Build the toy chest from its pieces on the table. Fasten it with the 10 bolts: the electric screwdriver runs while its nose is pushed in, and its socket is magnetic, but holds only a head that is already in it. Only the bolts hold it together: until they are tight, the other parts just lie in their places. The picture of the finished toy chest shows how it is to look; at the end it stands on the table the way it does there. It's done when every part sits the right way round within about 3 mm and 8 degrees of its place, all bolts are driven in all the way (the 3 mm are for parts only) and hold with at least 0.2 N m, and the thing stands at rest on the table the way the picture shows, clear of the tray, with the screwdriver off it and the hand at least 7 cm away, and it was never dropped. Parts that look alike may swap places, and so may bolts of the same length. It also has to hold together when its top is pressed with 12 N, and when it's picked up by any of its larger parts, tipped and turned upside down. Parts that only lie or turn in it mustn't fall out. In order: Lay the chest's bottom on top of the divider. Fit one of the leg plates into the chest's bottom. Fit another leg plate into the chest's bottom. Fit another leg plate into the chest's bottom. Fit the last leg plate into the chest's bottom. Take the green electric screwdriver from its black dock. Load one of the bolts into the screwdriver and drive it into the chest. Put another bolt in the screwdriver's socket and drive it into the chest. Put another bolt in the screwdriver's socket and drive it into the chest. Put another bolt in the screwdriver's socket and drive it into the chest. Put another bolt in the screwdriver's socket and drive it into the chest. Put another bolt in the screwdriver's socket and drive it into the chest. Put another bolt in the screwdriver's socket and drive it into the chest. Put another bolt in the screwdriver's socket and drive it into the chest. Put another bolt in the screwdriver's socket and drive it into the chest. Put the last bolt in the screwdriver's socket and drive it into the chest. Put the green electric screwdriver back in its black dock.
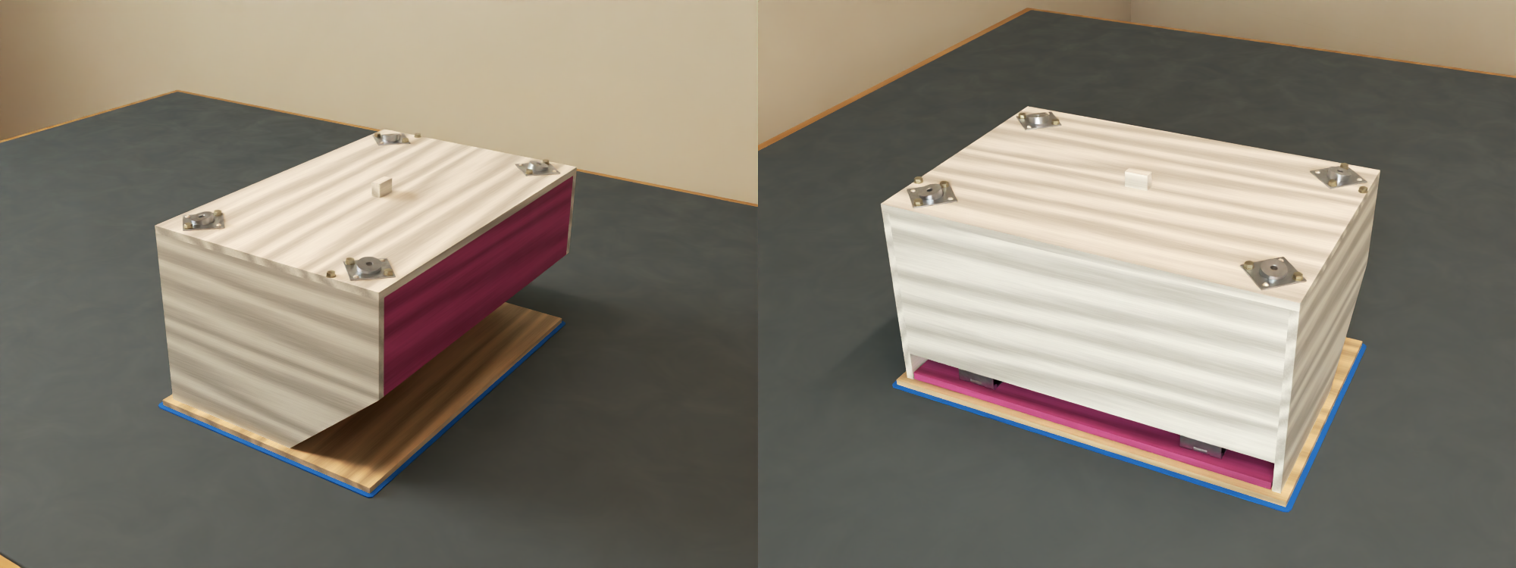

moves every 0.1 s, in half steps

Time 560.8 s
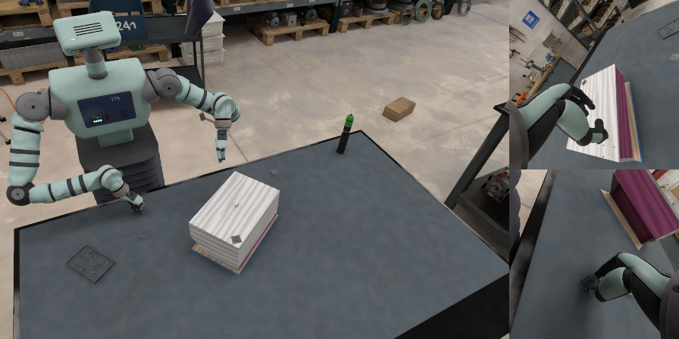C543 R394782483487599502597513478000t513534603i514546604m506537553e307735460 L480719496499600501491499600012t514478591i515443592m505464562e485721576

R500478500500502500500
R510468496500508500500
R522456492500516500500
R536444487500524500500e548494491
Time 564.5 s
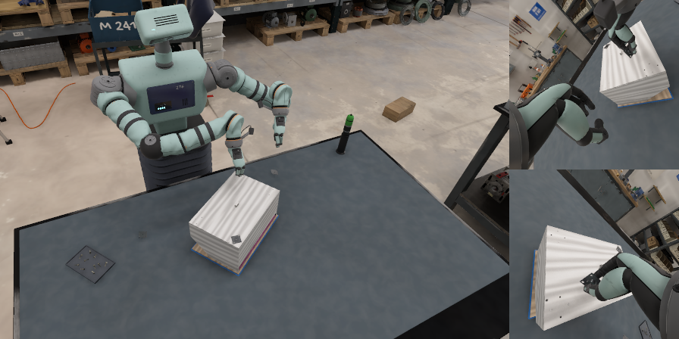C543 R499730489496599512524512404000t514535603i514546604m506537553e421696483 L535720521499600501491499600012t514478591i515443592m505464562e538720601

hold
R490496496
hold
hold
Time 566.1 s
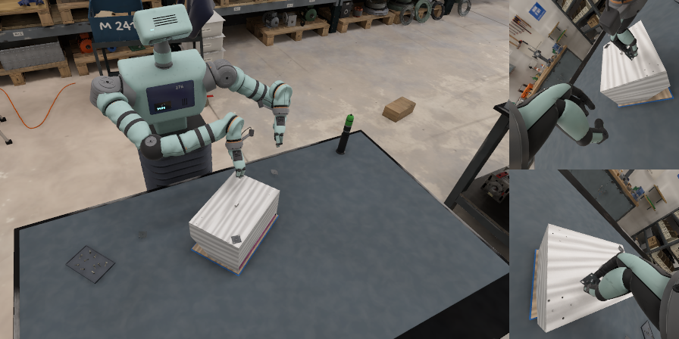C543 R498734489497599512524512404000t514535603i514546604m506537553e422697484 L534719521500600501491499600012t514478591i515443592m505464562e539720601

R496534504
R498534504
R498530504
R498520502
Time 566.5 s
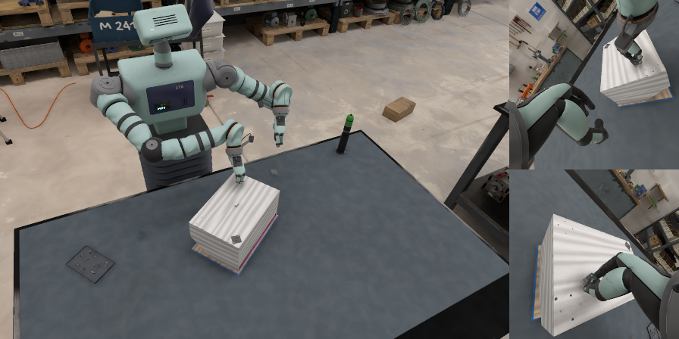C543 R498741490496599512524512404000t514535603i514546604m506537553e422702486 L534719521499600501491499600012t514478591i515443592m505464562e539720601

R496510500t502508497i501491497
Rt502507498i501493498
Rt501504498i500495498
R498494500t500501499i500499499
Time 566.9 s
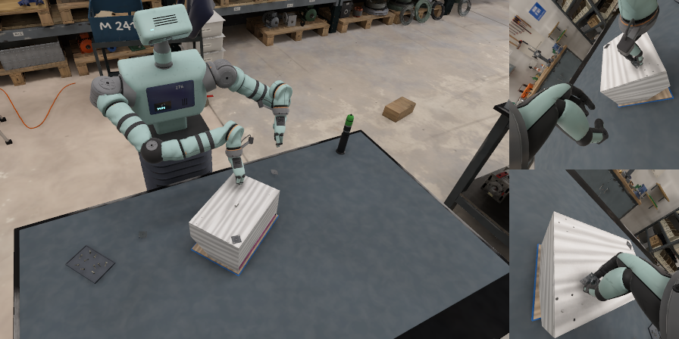C543 R498742489497599512524512404000t514534604i514546605m506537553e421702486 L534719521500600501491499600012t514478591i515443592m505464562e539720601

Rt500501500i500500499
R498492498t500500499i501501500
R498490498t501500500
R496490498t500499500i500501500
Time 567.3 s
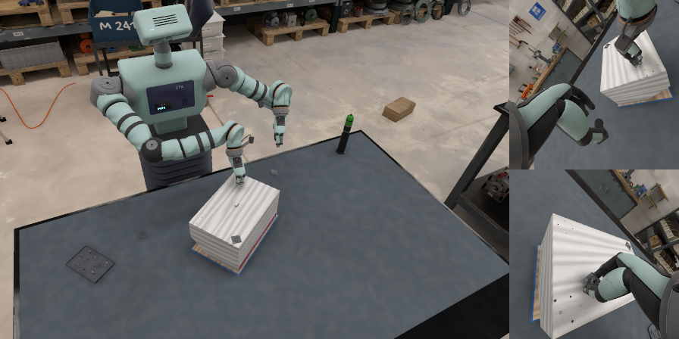C543 R499741489497599512524512404000t514533603i515548605m506537553e421702486 L534719521499600501491499600012t514478591i515443592m505464562e539720601

R496492498t500497500i499503500
R498496496t500490500i499509500m500499503
R500498496t499494500i499505500m500499505
R498500498t499490501i499509501m500500503
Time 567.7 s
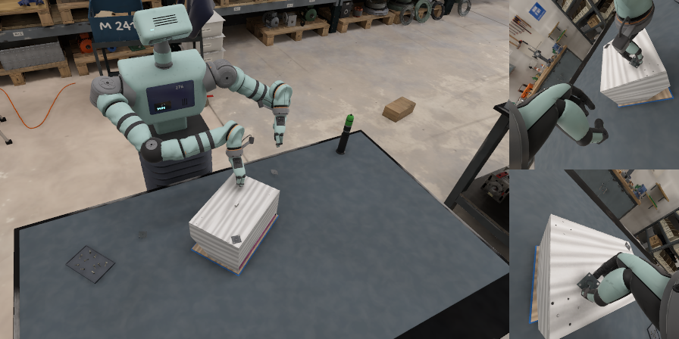C543 R499741488497599512524512404007t513526604i513554605m506536556e421702485 L534719521500600501491499600012t514478591i515443592m505464562e539720601

R498500498t499495501i499505501m500500505
R498500496t500490501i500509501m500500502
R498500498t500496500i500503500m500500505
R498500498t500492500i500507500
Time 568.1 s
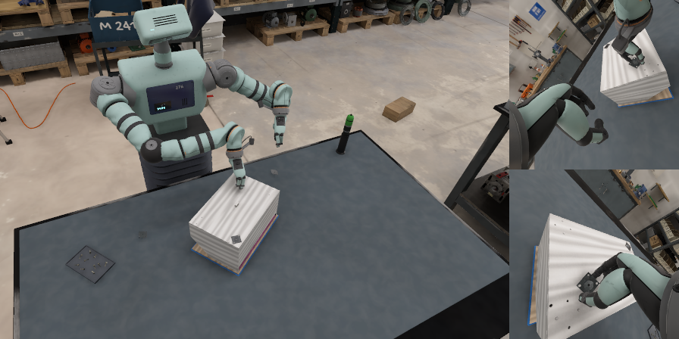C543 R499742487497599512524512404018t513518604i513561605m506536560e421702485 L534719521500600501491499600012t514478591i515443592m505464562e539720601

Rt500494500i500507500
Ri500509500
Rt500497500i500508500
R498500498i500507500
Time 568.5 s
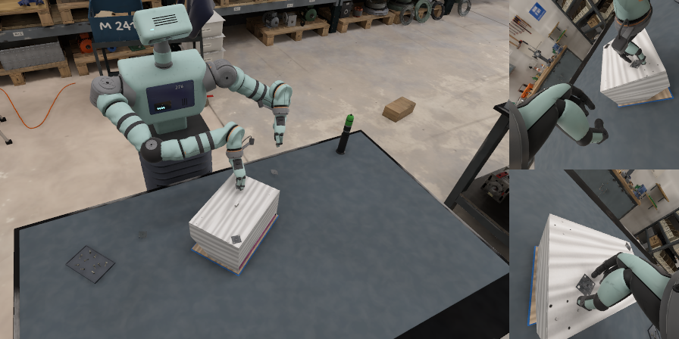C543 R499742487497599512524512404026t513513605i513566605m506537562e421702485 L534719521500600501491499600012t514478591i515443592m505464562e539720601

Ri499505500
hold
Rt500499500
R496496500
R494488500t500499500i500506500
R490482500494502498500
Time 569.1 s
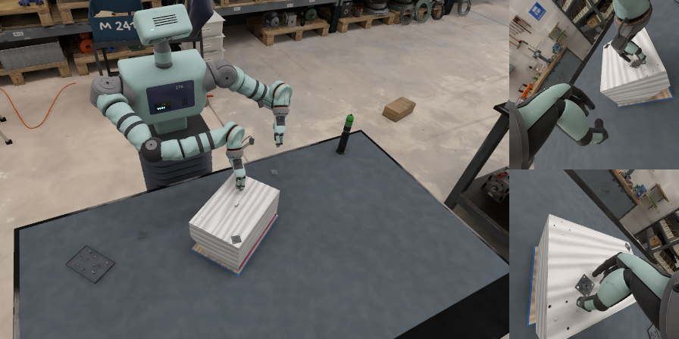C543 R499741487497599512524512404029t513512605i512571605m506537562e421701485 L534720521499600501491498600012t514478591i515443592m505464562e539720601

R486478500486500496500i500498500
R484480500484500496500i500496500
R484486500484500496500
R488492500488500498500
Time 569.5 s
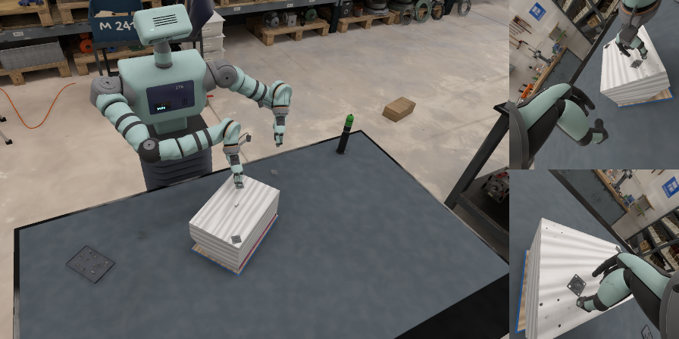C543 R496737486500600500524501403029t513511604i512569605m506537562e420701483 L534719521500600501491499600012t514478591i515443592m505464562e539720601

Ri500499500
hold
hold
hold
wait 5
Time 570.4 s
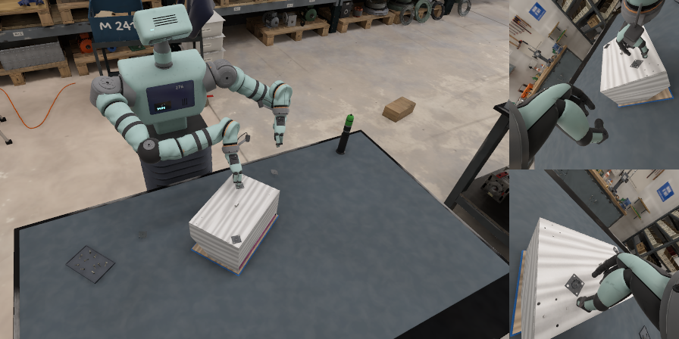C543 R496737486500600498524499403028t513511605i512568605m506537562e420700483 L534719521500600501491499600012t514478591i515443592m505464562e539720601

R496498502500500498500
hold
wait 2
R498496500
hold
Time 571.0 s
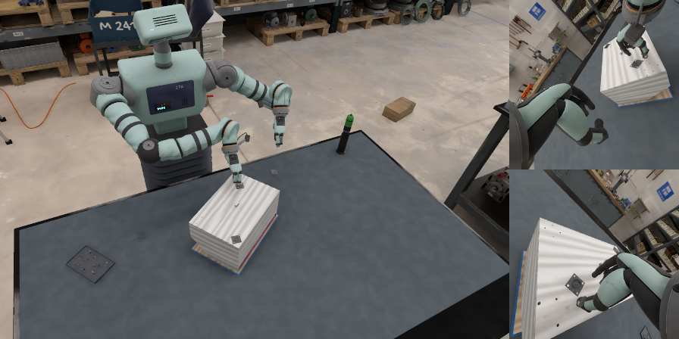C543 R496737486500600498524498403028t513511605i512568605m506537562e419701483 L534719521500600501491499600012t514478591i515443592m505464562e539720601

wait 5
Rt500498500i500502500
Rt500492501i500509501
Rt500484500i500516500
Rt500482499i500515499
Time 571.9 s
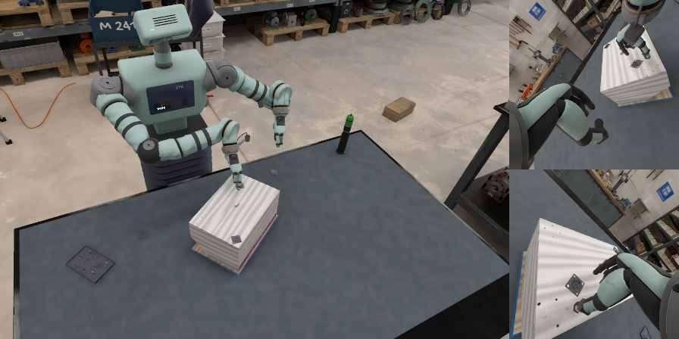C543 R496737486500600498524498403045t513501605i512580606m506537562e419701483 L534719521499600501491499600012t514478591i515443592m505464562e539720601

Rt500485498i500512498
hold
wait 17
Rt500503501i500498501
Rt500508501i500492501
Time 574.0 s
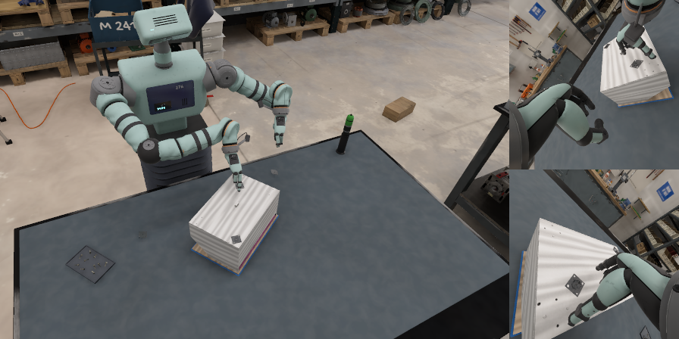C543 R496737486500600498524498403060t512490603i512588604m506537562e419701483 L534719521499600501491499600012t514478591i515443592m505464562e539720601

R498498502t500510498i500489496
R500502502t500511493i500488492
R500504502t500512488i500488487
R500502504500498500500t501510488i501490490
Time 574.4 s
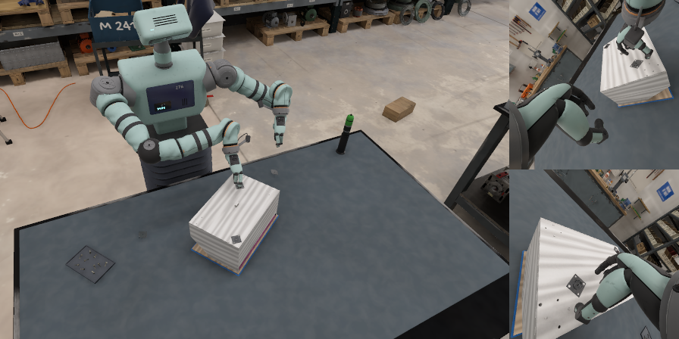C543 R496738486500600498524498403041t513502601i512574599m506537562e420701483 L534719521500600501491499600012t514478591i515443592m505464562e539720601

R500502502t501512492i501490494
R500502500t501511496i501491498
R502502502t501510499i501495500
R502504502t500504499i501495500
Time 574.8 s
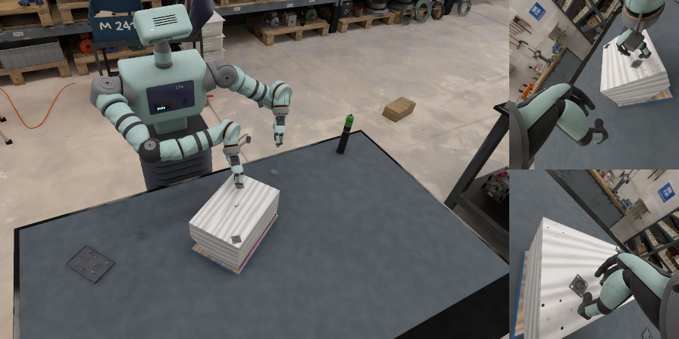C543 R497739486500600498525498403021t514515591i514562592m506537562e420701484 L534719521500600501491499600012t514478591i515443592m505464562e539720601

R500504502i501496500
R500502502500498500500t500499500i500496500
R500502502t500501500
R500502502t501503500
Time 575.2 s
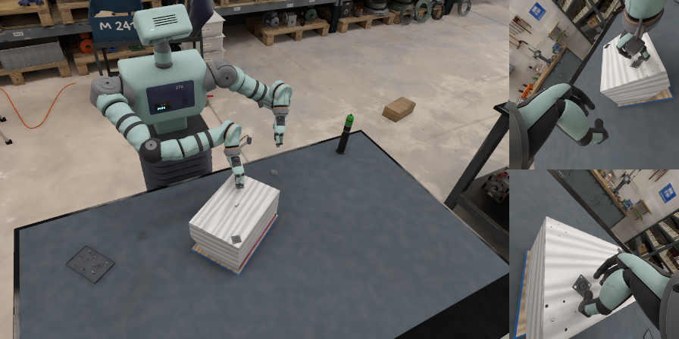C543 R498741487500600498526498403016t514518591i514557592m506537562e421702485 L534719521500600501491499600012t514478591i515443592m505464562e539720601

R500504502t500501500i500498500
R498508502t500504499i501495498m500500499
R496510502t500507498i501493497m500500497
R498510502t500502500i500502500m499500500
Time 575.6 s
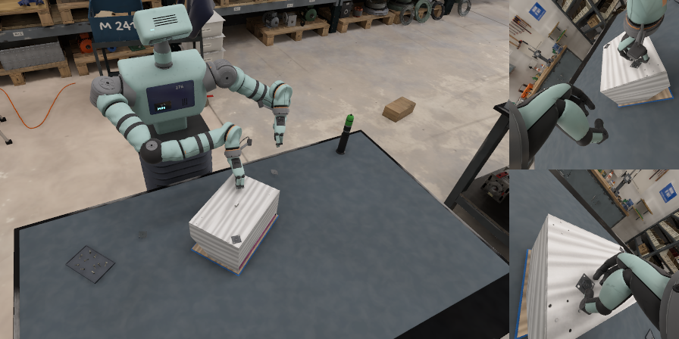C543 R498743487500600498526499403010t514522590i515553590m506537561e421703485 L534719521499600501491499600012t514478591i515443592m505464562e539720601

R498512502
R498510500i499505502m500500502
R498504500
hold
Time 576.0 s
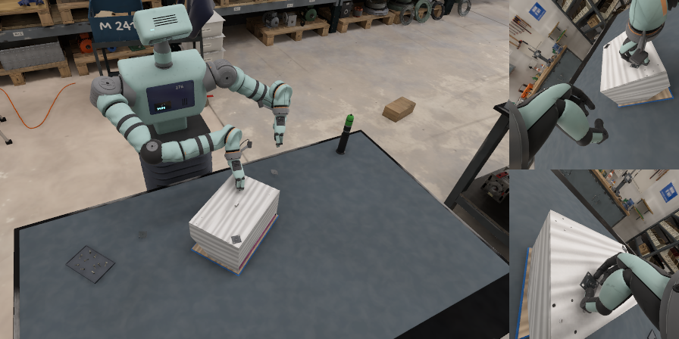C543 R499746487500600498526498403012t514522590i514557591m505537562e421704486 L534719521500600501491499600012t514478591i515443592m505464562e539720601

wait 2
R496498500
hold
Ri500499500
R498498502t500503499i500497499m500500499
Rt501505498i501495498m500500497
Rt501506498i501495498
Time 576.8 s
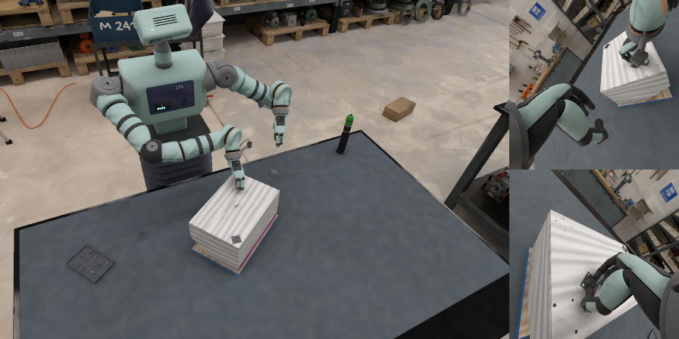C543 R499746487500600498526498403008t514524590i515554591m506537561e421704486 L534719521499600501491499600012t514478591i515443592m505464562e539720601

Rm500500497
Ri500498500m500500497
Rt500503500
Ri500497500m500500497
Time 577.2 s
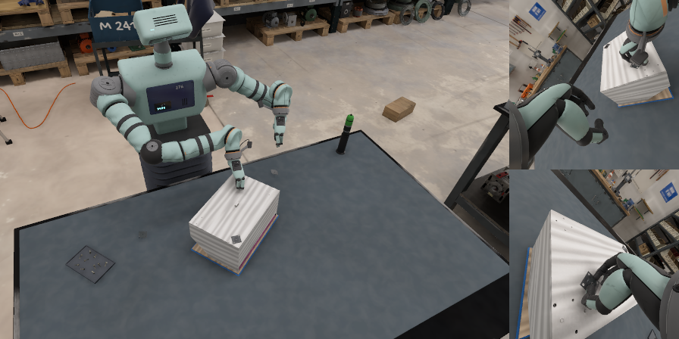C543 R499746487500600498526498403005t515527589i515553590m506537557e421704486 L534719521500600501491499600012t514478591i515443592m505464562e539720601

Rt500504499i500496499
Ri501496499m500500498
Rm500500498
Ri501496499m500500498
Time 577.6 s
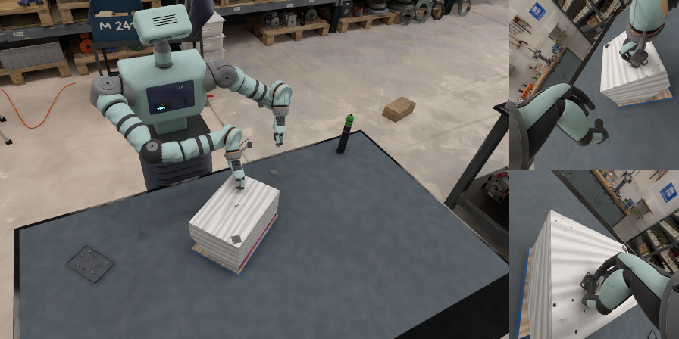C543 R499746487500600498526498403005t515527590i515552591m506537555e421704486 L534719521500600501491499600012t514478591i515443592m505464562e539720601

Rt500505498m500501498
R498498500
hold
hold
Rt501505498
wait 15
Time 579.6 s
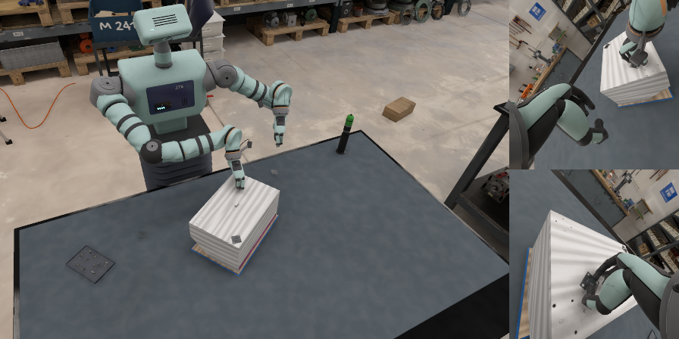C543 R499746487500600498526498403005t514527590i515552591m506538553e421704486 L534719521500600501491499600012t514478591i515443592m505464562e539720601

R496494502
R496490502
R496486502i500495498
R496486508
